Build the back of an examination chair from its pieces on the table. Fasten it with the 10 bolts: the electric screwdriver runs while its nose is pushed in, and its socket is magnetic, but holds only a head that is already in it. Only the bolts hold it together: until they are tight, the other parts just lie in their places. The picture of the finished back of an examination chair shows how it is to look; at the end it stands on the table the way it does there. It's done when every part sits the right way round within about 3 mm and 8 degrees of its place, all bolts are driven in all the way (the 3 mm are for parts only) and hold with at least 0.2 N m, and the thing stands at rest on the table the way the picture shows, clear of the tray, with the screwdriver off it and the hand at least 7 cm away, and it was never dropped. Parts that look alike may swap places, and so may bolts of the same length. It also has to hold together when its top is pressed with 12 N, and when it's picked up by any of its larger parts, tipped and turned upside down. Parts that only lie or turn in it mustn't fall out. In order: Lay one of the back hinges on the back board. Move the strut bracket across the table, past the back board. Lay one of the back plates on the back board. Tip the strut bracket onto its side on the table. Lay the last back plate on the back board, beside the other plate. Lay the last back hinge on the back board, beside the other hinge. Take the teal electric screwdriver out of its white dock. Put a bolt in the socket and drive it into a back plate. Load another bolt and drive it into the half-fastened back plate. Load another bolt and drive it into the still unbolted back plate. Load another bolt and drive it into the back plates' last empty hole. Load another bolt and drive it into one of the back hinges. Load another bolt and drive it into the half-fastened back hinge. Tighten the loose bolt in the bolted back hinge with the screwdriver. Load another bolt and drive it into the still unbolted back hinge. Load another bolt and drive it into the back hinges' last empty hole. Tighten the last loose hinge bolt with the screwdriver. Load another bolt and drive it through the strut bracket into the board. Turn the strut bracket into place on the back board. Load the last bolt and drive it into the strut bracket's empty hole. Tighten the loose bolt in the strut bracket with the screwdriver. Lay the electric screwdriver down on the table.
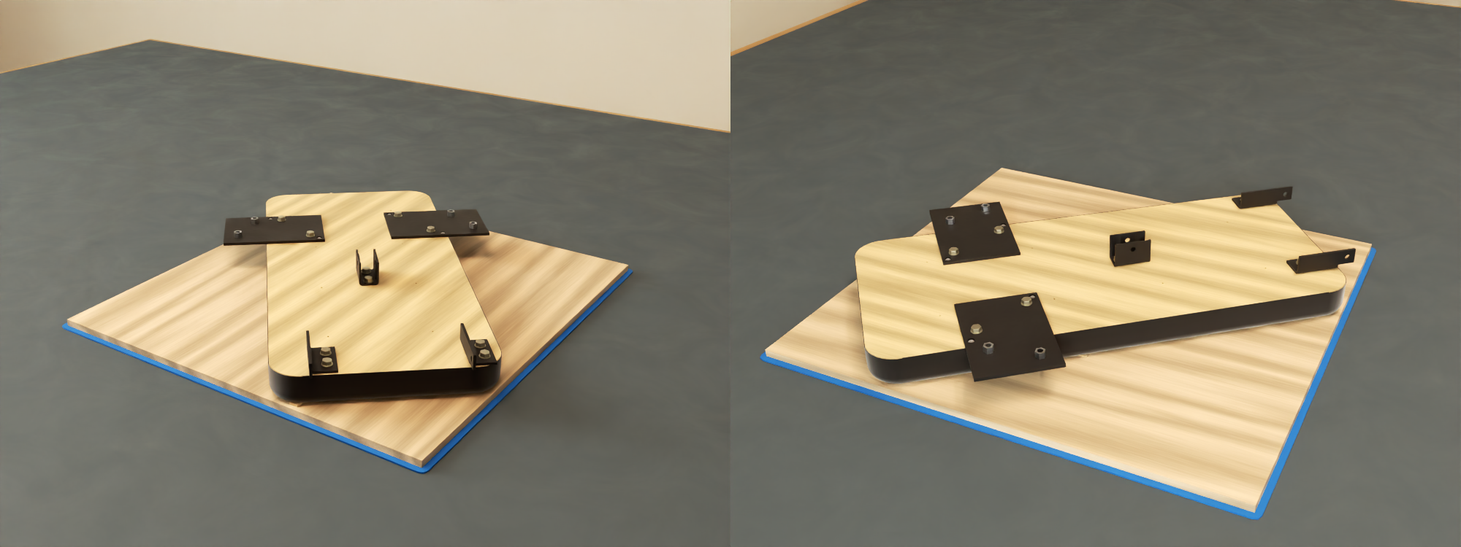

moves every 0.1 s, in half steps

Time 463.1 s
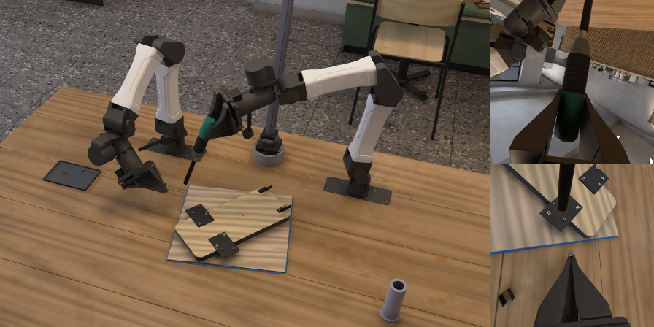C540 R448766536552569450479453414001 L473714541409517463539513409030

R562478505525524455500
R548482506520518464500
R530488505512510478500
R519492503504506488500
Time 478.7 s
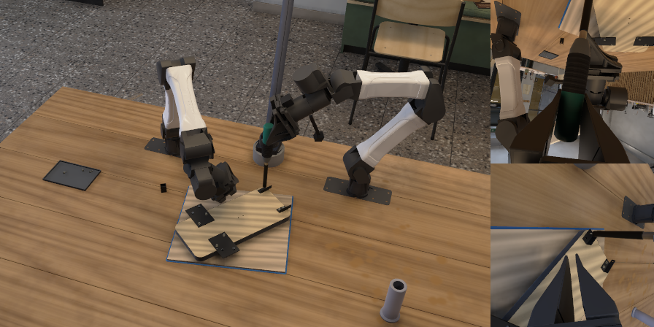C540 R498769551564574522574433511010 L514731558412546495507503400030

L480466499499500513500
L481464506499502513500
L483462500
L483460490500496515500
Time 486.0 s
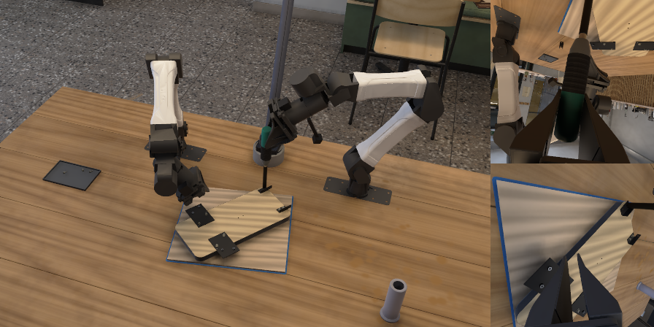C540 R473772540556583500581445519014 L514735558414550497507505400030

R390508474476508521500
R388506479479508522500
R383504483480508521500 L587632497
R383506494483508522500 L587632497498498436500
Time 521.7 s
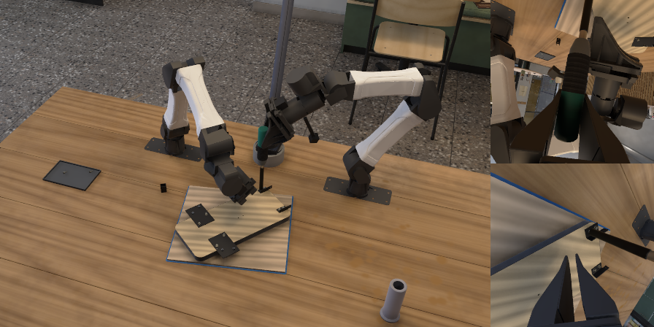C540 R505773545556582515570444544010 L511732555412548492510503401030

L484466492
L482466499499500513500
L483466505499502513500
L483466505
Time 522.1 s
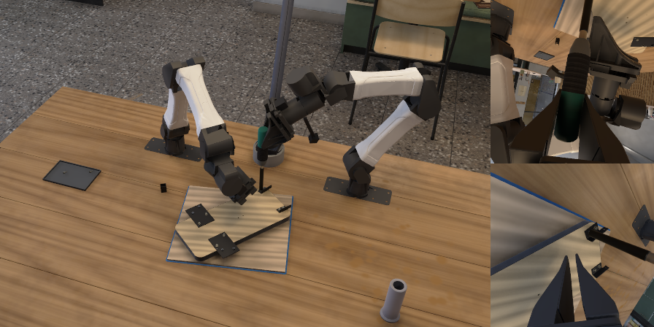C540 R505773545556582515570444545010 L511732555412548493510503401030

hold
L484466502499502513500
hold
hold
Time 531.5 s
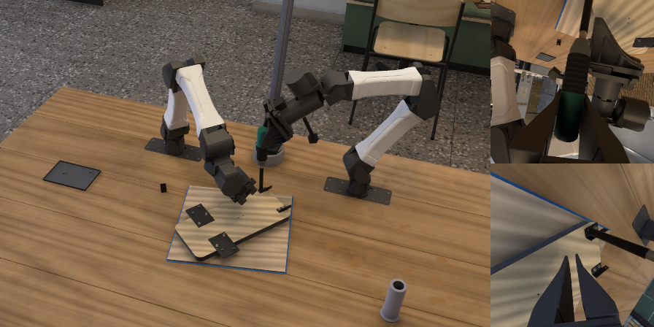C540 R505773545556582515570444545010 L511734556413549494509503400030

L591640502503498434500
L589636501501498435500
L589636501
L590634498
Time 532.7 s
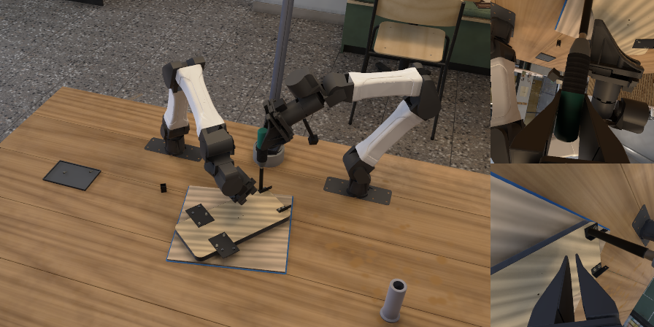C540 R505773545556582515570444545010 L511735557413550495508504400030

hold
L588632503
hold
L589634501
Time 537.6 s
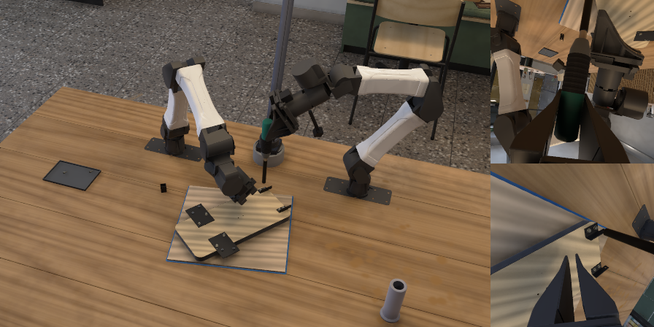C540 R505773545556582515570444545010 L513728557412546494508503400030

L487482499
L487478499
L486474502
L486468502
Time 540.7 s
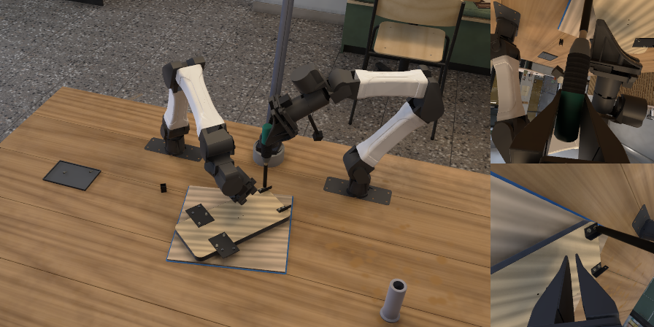C540 R506773545556582515570444545010 L513731557412548495508503400030

L480474499500500511500
L480472504
L481468506499502513500
L483468496499500513500
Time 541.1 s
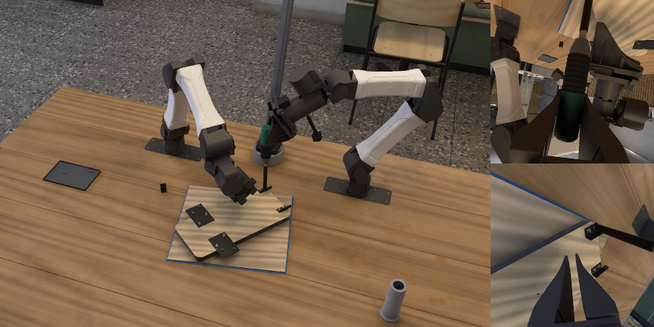C540 R506773545556582515570444545010 L513732558413549495507503400030

L484468487499496513500
L484468487499496513500
L484468492
L482470503499502513500
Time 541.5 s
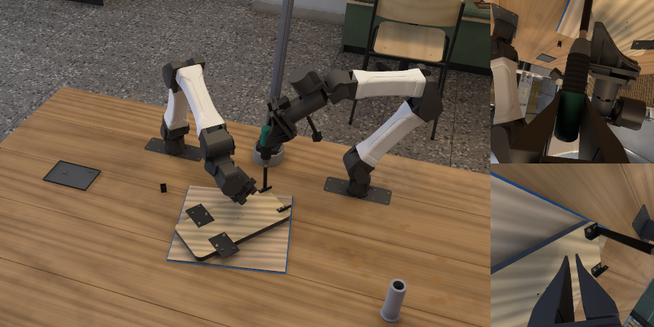C540 R506773545556582515570444545010 L513732556413549494509503400030

L482470514499506513500
hold
hold
L483472496498498512500
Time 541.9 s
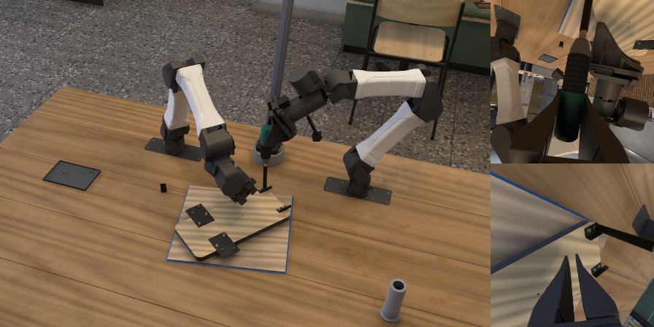C540 R506773545556582515570444545010 L513732558413549495507503400030

L484472487498496512500
L484474487
hold
L483474500498500512500
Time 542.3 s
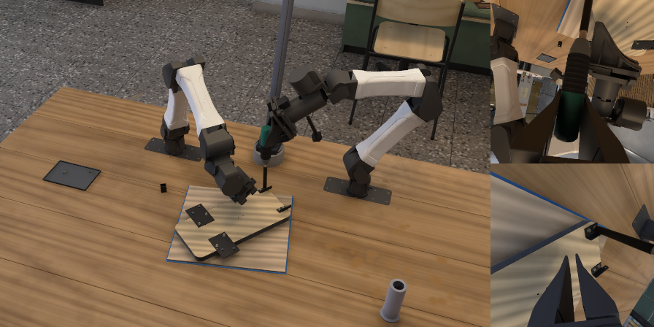C540 R506773545556582515570444545010 L513732557413549494509503400030

L481474506498502512500
L483474505
hold
hold
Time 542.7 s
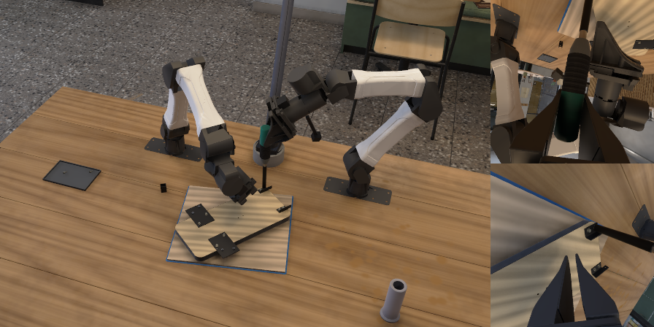C540 R506773545556582515570444545010 L512732558413549495508503400030

L485474500
hold
hold
hold
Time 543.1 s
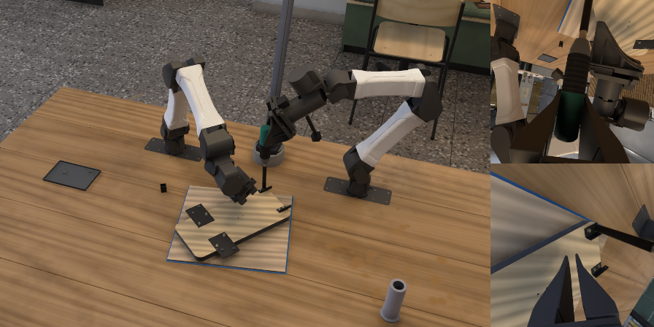C540 R506773545556582515570444545010 L512732558413549495508503400030

hold
hold
hold
hold
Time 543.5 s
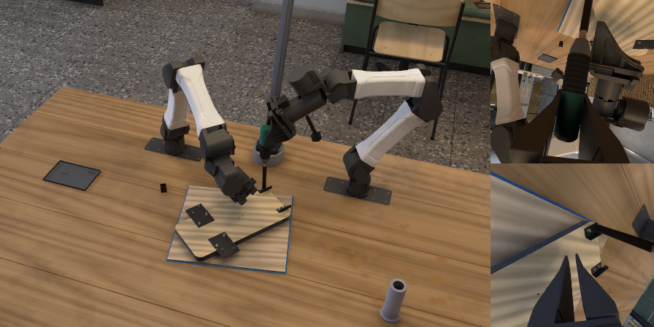C540 R506773545556582515570444545010 L512732558413549495508503400030

hold
hold
hold
hold
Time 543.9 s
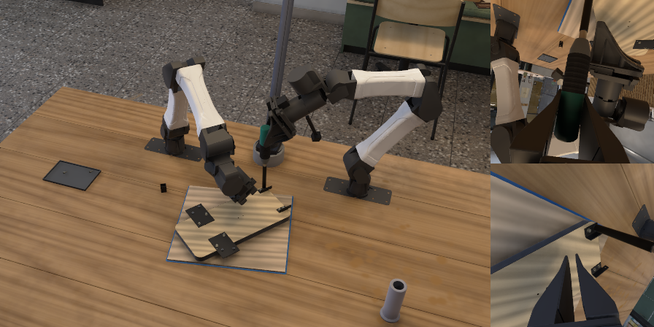C540 R506773545556582515570444545010 L512732558413549495508503400030

hold
hold
hold
hold
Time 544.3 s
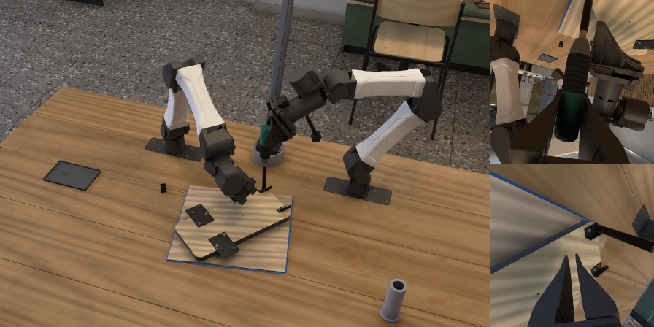C540 R506773545556582515570444545010 L512732558413549495508503400030

hold
hold
hold
hold
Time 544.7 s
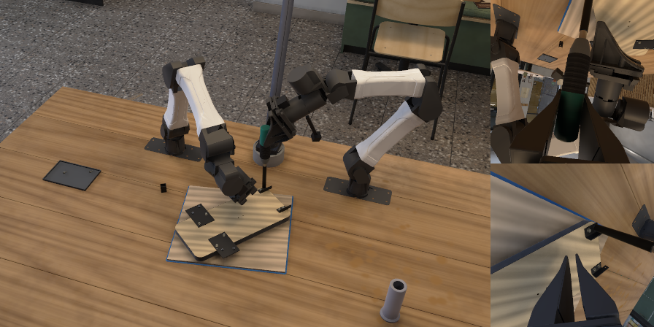C540 R506773545556582515570444545010 L512732558413549495508503400030

L487466499500500515500
L490454497499500520500
L491450499
L491452499498500520500
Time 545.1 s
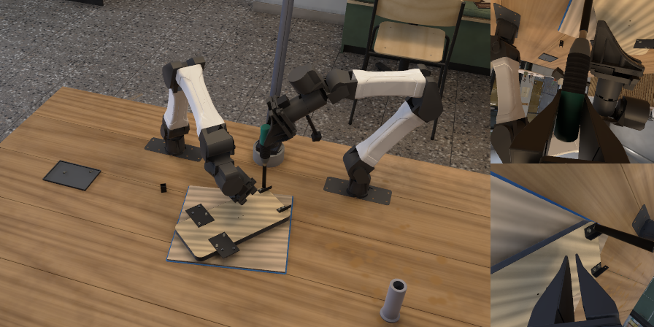C540 R506773545556582515570444545010 L512732557413548495508503400030

hold
L488454498499500520500
hold
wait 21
L488458498
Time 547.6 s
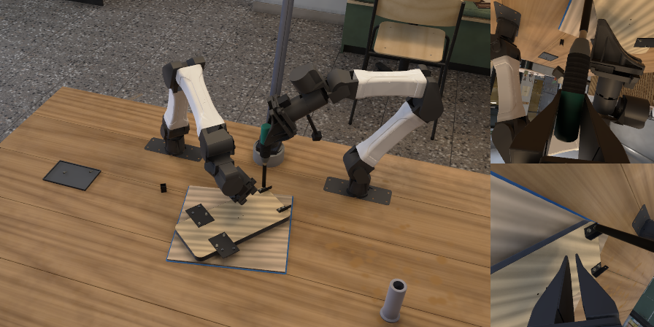C540 R506773545556582515570444545010 L513731557412547495508503400030

L495462498497500519500
L497466499497502519500
hold
L490470497
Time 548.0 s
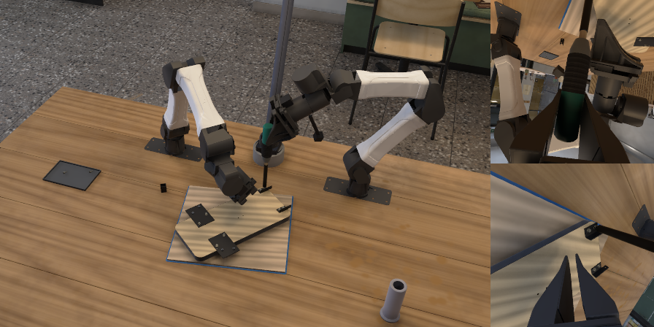C540 R506773545556582515570444545010 L514731558412546495507503400030

hold
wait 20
L487466499
L482468499499500513500
L480470498
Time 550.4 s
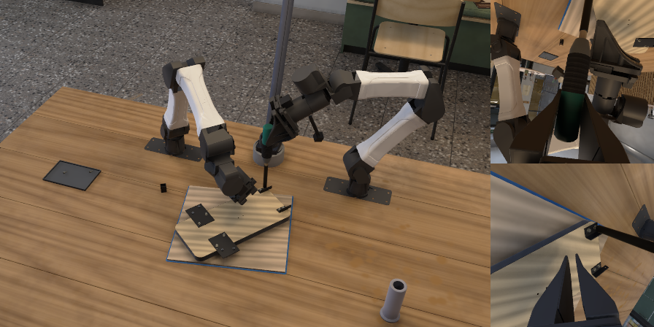C540 R506773545556582515570444545010 L514732557412547495507503400030

L480470498499500513500
L480468498499500513500
L481468490499498513500
L481468495
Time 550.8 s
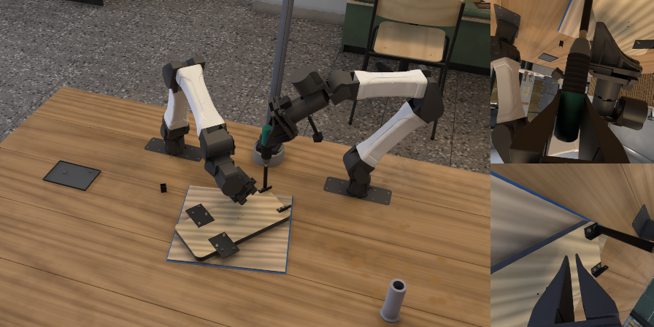C540 R506773545556582515570444545010 L513732557412548495508503400030

L480468504497502514500
L482468509499504513500
hold
L482470499499500513500
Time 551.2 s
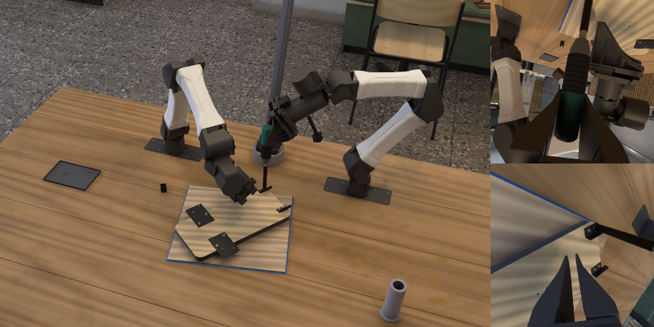C540 R506773545556582515570444545010 L513732558412548496507503400030

L483470490499496513500
L484470487499496513500
L482470488
L483470494
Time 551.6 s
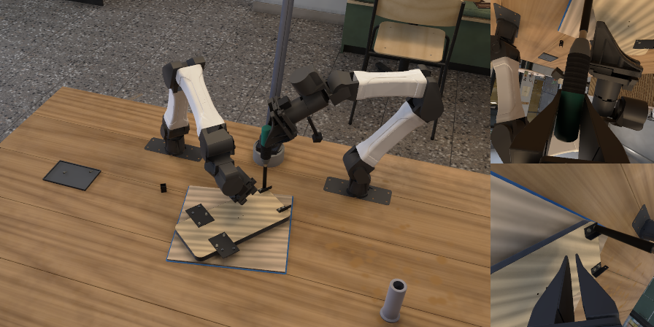C540 R506773545556582515570444545010 L513732557412548495508503400030

L482470503498502512500
L482470509498504512500
L481470508
L482470503
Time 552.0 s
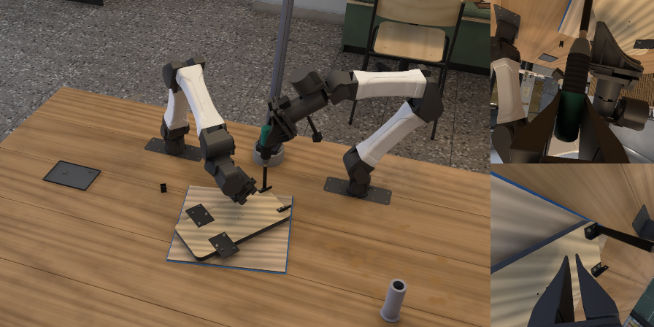C540 R506773545556582515570444545010 L513733558412548495507503400030

L483470496499500513500
L483470494499498513500
L483470496
hold
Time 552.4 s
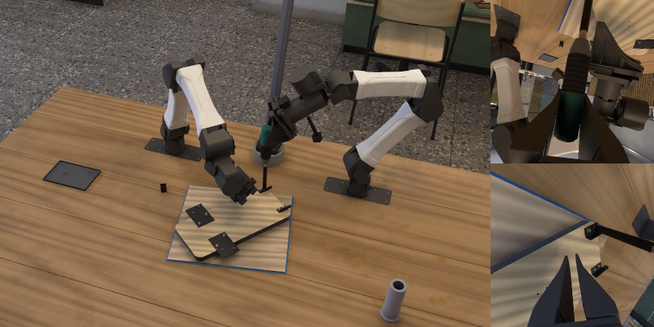C540 R506773545556582515570444545010 L513733557412548495507503400030

hold
hold
hold
hold
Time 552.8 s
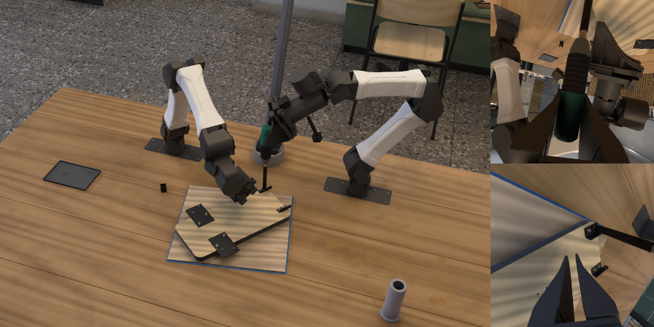C540 R506773545556582515570444545010 L513733557412548495507503400030

hold
hold
hold
hold
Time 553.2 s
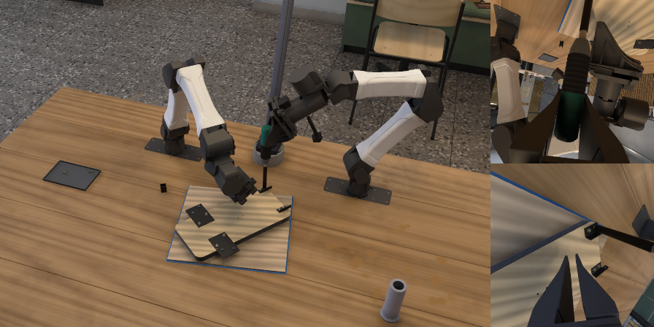C540 R506773545556582515570444545010 L513733557412548495507503400030

hold
hold
hold
hold
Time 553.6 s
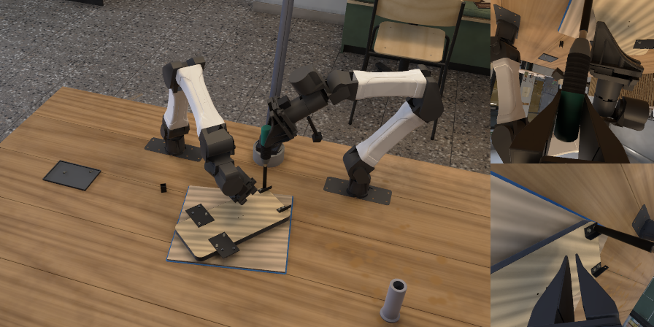C540 R506773545556582515570444545010 L513733557412548495507503400030

hold
hold
hold
hold
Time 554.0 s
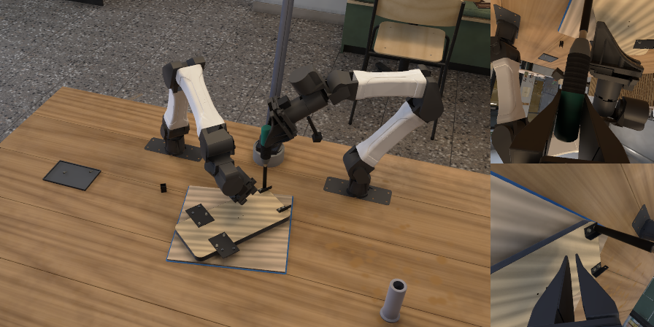C540 R506773545556582515570444545010 L513733557412548495507503400030

hold
hold
hold
hold
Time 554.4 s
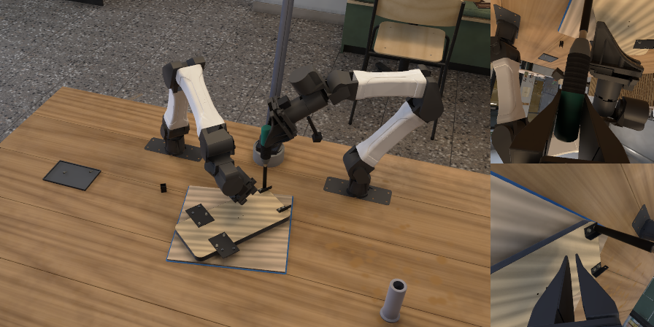C540 R506773545556582515570444545010 L513733557412548495507503400030

hold
hold
hold
hold
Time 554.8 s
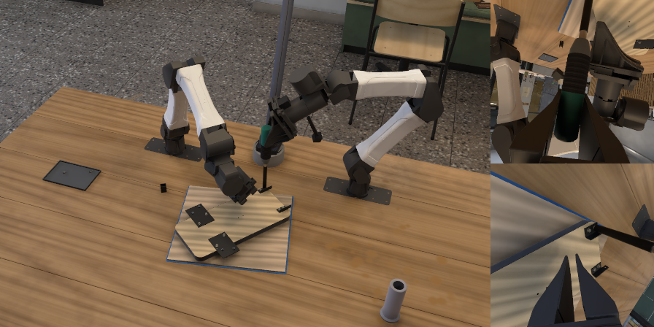C540 R506773545556582515570444545010 L513733557412548495507503400030

hold
hold
hold
hold
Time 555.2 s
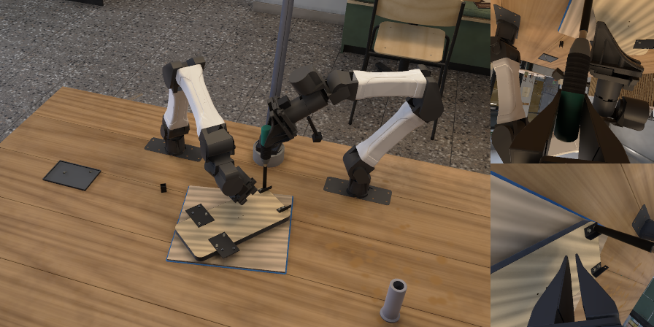C540 R506773545556582515570444545010 L513733557412548495507503400030

hold
hold
hold
hold
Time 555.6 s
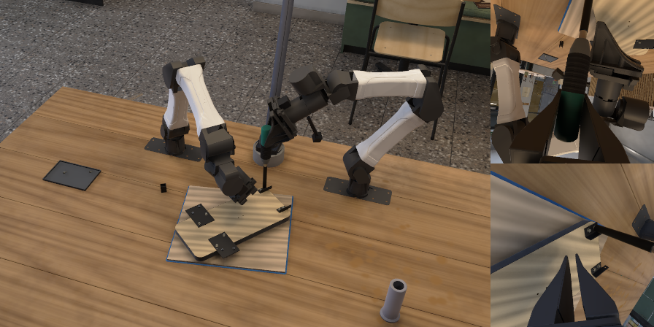C540 R506773545556582515570444545010 L513733557412548495507503400030

hold
hold
hold
hold
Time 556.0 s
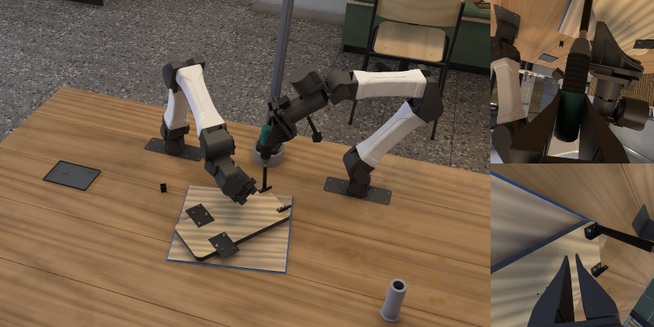C540 R506773545556582515570444545010 L513733557412548495507503400030

hold
hold
hold
hold
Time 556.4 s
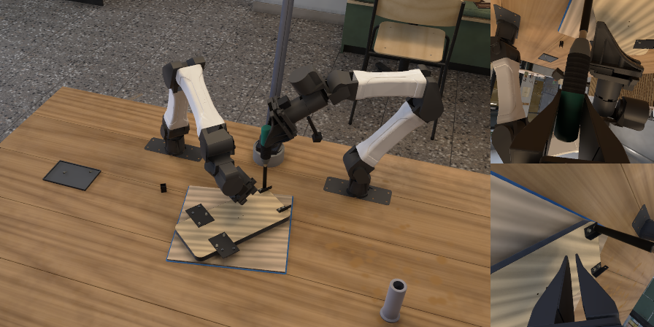C540 R506773545556582515570444545010 L513733557412548495507503400030

hold
hold
hold
hold
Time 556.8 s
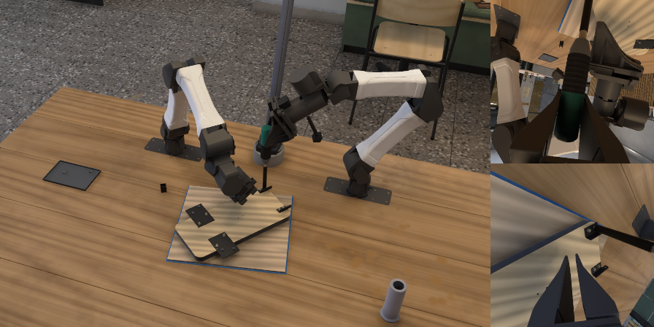C540 R506773545556582515570444545010 L513733557412548495507503400030

hold
R497502493496500502506 L495494498499500503500
R492500490496502502500 L515538500500500485500
R480494482494504502497 L542582502501500465500
